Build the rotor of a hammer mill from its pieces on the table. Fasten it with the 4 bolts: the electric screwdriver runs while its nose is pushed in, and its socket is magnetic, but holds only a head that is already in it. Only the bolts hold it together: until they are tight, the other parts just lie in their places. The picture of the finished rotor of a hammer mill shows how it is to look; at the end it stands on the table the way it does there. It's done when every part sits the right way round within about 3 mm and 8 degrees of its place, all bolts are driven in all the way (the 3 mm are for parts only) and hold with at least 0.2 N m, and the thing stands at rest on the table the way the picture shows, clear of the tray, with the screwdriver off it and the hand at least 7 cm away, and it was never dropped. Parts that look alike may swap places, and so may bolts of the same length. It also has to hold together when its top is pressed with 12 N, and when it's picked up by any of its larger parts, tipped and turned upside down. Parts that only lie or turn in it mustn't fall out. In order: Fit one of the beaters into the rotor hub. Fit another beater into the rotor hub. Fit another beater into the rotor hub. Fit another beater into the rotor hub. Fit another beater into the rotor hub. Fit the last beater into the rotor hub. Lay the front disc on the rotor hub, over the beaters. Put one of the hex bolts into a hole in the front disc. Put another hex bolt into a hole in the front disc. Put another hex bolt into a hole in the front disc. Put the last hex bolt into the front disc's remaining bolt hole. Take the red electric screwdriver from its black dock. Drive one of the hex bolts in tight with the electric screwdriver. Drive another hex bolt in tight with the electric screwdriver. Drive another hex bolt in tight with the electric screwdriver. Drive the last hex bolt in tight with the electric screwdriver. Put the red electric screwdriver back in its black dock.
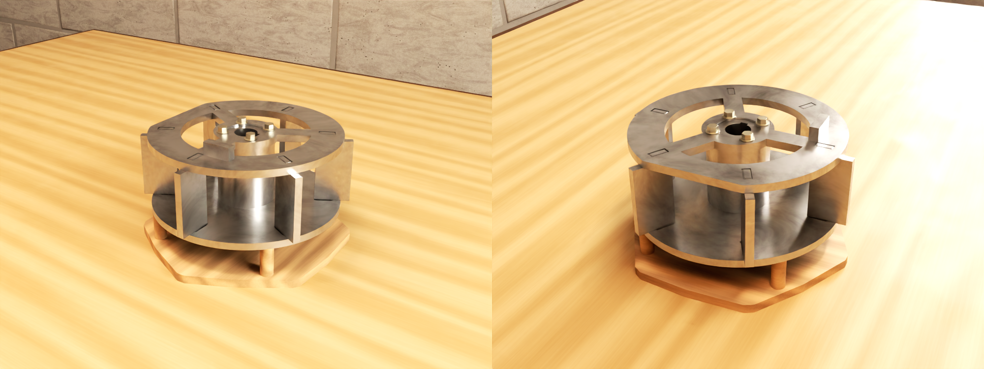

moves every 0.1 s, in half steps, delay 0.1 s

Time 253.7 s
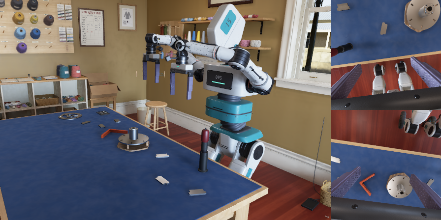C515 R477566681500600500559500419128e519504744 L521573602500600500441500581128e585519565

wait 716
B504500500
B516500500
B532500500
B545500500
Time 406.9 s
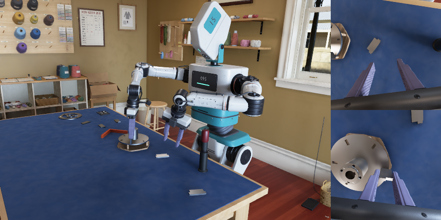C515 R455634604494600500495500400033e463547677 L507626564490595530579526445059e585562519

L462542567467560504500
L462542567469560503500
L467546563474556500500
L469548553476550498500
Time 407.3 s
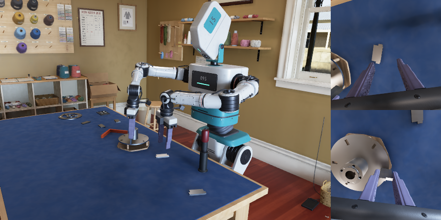C515 R455634604495600500494500400033e463547677 L499635578498600510546510411059e563562531

L477546539482538499500
L485542526490524498500
L492534513494512499500e480508521
L497524506
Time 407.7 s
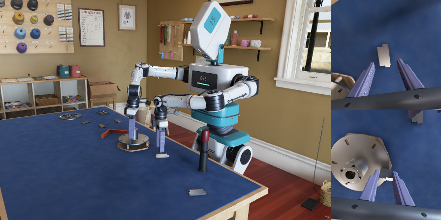C515 R455634604494600500494500400033e463547677 L495645585501600500526500403059e554564540

L500514502
hold
hold
hold
hold
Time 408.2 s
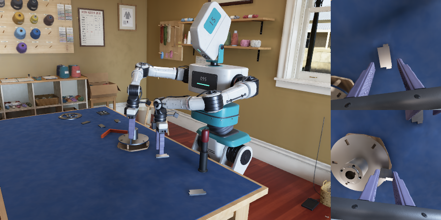C515 R455634604494600500495500400033e463547677 L495646585500600500526500403059e554565540

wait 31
L500506500
L500514502
L500524502
L502532502
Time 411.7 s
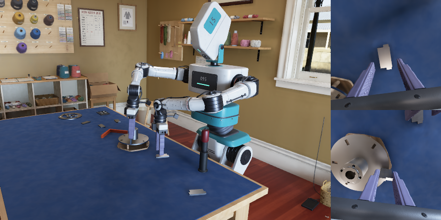C515 R455634604494600500495500400033e463547677 L495649585501600500526500403059e554567540

L502528500
L500518500
L498508500
hold
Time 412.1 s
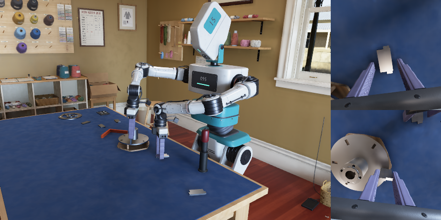C515 R455634604494600500495500400033e463547677 L496654585501600500526500403059e554569541

hold
R500504502500500500525 L500500500500500500460
L500500500500500500460
L500500500500500500460
hold
L500500500500500500460
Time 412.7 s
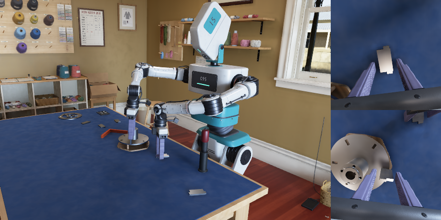C515 R455634604495600500494500400058e463548677 L496654585500600500526500403033e554569541

L500500500500500500467
hold
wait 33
R500492500 L500494500
R500484500 L500484500
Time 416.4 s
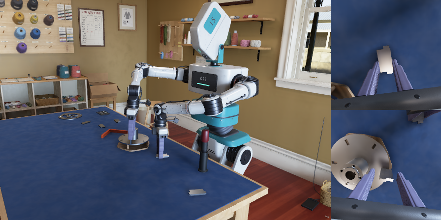C515 R455634604494600500495500400058e463547677 L496654585501600500526500403033e554569541

R500466500e502476500 L502466498502496500500
R500448500 L507450493506490501500
R509440495498504500500 L513438482510478502500
R518442487494510497500 L515430472516466503500
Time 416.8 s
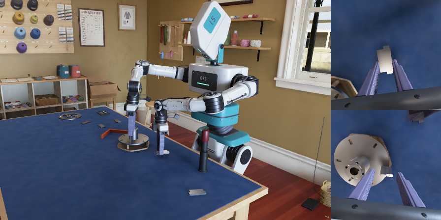C515 R455627604494600500495500400058e463543678 L496647585500600502529502404033e555566538

R536452468487520492500 L521426461522454504500
R559468453480530488500 L526428452528444501500e581480439
R575478440472540483500e501498504 L529436448533438497500
R584484433469546479500 L529444448533438496500
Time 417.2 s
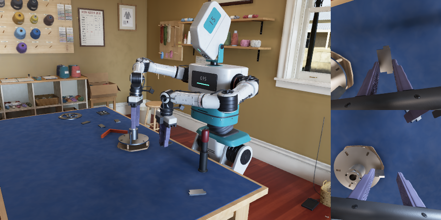C515 R465616596500599488476489404058e464540679 L502629575493598520564520426033e575561523

R589486430470546475500 L529456448534440492500
R591488428472546471500 L531468448537442488500
R591488428473546467500 L531476448537442486500
R591488430473544465500 L531478450538444482500e574504484
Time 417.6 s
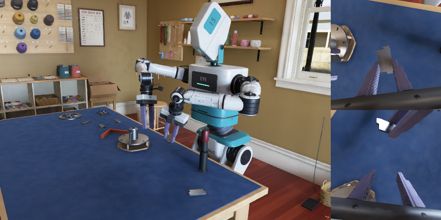C515 R482613583509594468444478420058e464541678 L508621565486591538589529464033e589562518

R589486432474542463500 L533488451538446478500
R585486431476540461500e502512478 L531500450539448476500
R580486437478536462500 L528508454538454478500
R573486443482532464500 L524510457534462479500
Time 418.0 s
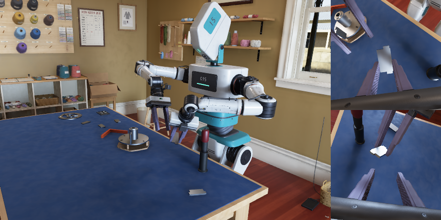C515 R504610566521580444415487450058e464545672 L516619553478578558597515517033e607565515

R556490459487522471500 L517510470523474484500
R533494473491512480500 L511506482514484490500
R516496489493506491500 L505502493507492495500
R505498497
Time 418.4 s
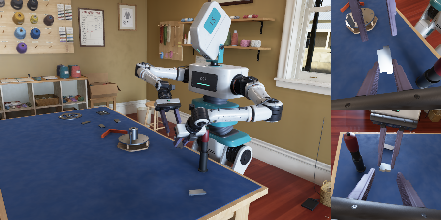C515 R514608558526571435407500463058e465547669 L519620547474571566594501535033e610567516

R500500500500500500500
R498500500 L500500500
hold
hold
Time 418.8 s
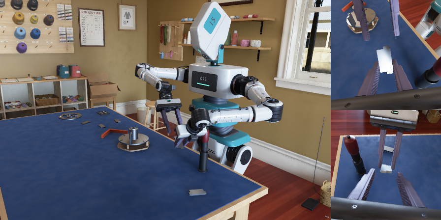C515 R515607558526570434407501464058e465548669 L519620547474571566593500536033e610567516

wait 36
R500502498
R501506494
R504512489
R507520481
R510526477498500502500
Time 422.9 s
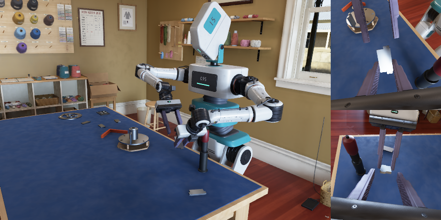C515 R516609556526570434407501463058e465549666 L519620547474571566593500536033e610567516

R510528475e509510473
R508524479
R505516485
R503510492
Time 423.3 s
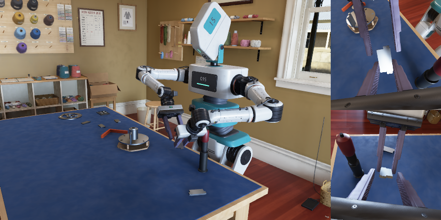C515 R517615551526570434407500463058e467552661 L519620547474571566593500536033e610567516

hold
R500500500
hold
R500500500500500500460
R500500500500500500460
R500500500500500500460
hold
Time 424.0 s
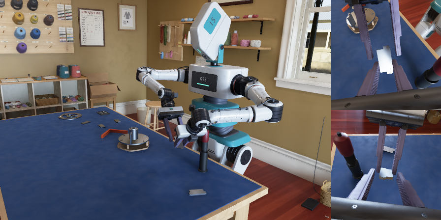C515 R518616550526570433407500464058e467552660 L519620547474571566593500536033e610567516

hold
R500500500500500500463
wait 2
L500500500500500500530
hold
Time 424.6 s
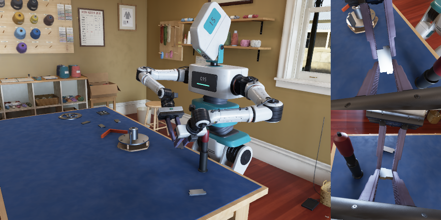C515 R518616550526570433407500464033e467552660 L519620547474571566593500536033e610567516

hold
hold
hold
hold
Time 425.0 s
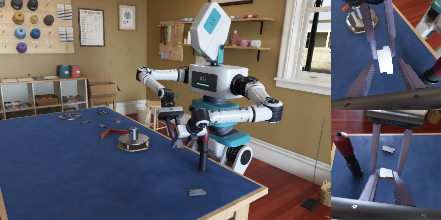C515 R518616550526570433407500464033e467552660 L519620547474571566593500536063e610567516

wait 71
L500498498
L503492494
R500498502 L504488487498498498496
R495494507499494506500 L509488473497492491500
R489486518500488514500 L513494460495486483500
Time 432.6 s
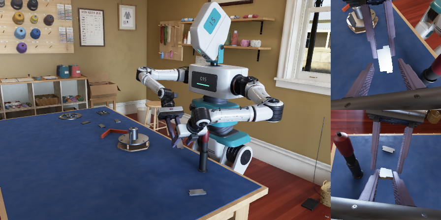C515 R518616551526570434407499463033e467552661 L520619545474571565593499537063e611566515

R480478533500478524500 L517504450490476474506e498478498
R470470548500468535500 L516514444488466465500
R459464560499458542500 L515528438484458461500
R454462569500452547500 L517538438481454458500
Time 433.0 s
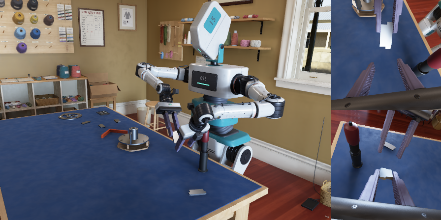C515 R513611557523574437416483449033e466545666 L523619535478579557584486553059e611562515

R454462569502448547500 L517536438478450460500
R454468567504446547500 L519534436478448464500
R452480569504446545500 L519534434475446467500e492482499
R451488571507444544500 L517534434474444471500
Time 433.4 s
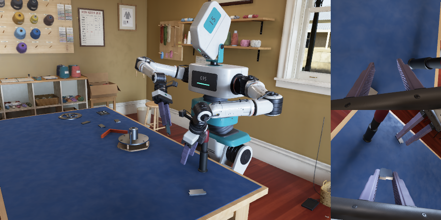C515 R502603574517583446458457420033e464537682 L528628519487593534546475585059e608559515

R451490571507442542500 L515532434474444475500
R451494571507442540500 L515534436473444477500
R451500571507442540500e502494547 L512538443475450481500
R451504571510440538500 L510542453478458488500
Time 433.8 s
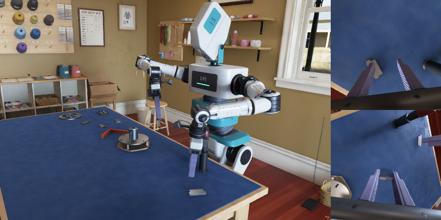C515 R491601590511589456510455411033e464536693 L531636504496599511502489599059e605558515

R451514571512438535500 L509542469485472493500
R453522571513440533500 L507538483490484496500
R454530569511442530500 L503528494
R457536564511446528500e506510538 L500516500
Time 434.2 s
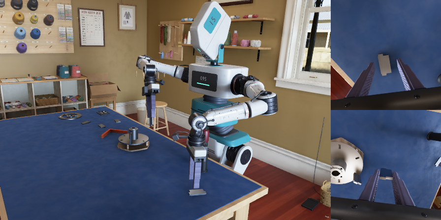C515 R482604603505594466554468422033e464538701 L533644499500600501483499599059e604560515

R465544551511456520500 L500508500500500500500e498498500
R476550532508470514500
R487558516505484507500
R495564507501494504500
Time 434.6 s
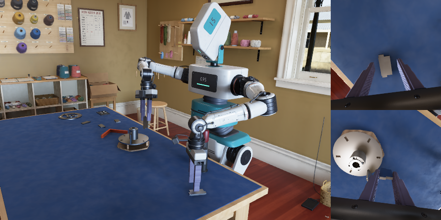C515 R474615615500596474582485444033e464543707 L533646498500600500483500598059e603560515

R498558502
R500548500e495514493
R502532498 Le500500500
R502520500e499504496
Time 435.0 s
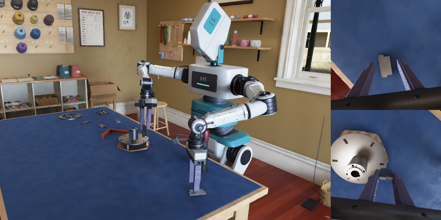C515 R473627615499597474583486446033e463547706 L533646498500600500483500598059e603559515

R502510502
hold
hold
hold
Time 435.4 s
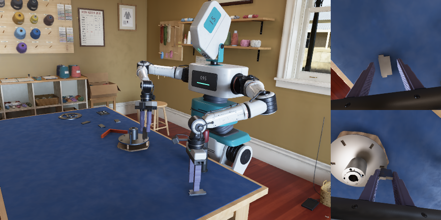C515 R474629615499596474583486446033e463547706 L533646498500600500483500598059e603559515

hold
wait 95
R500500500
R500506500
R500512500500500498500
